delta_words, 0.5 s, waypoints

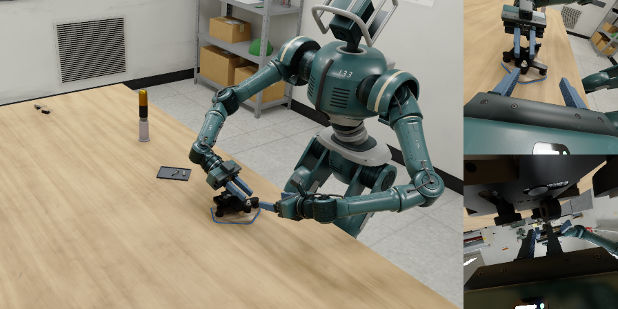R 95 854 1321, 73 34 -60, 64 -2 77, 24. L 180 850 1288, -58 37 73, 78 0 62, 80. Base. Camera 948, 3 48 88, 100 -6 0

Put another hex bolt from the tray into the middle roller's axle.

R left 30 up 10 away 28 tipaway 6 ccw 15 tipleft 11 L right 0 tipaway 0 B500501500
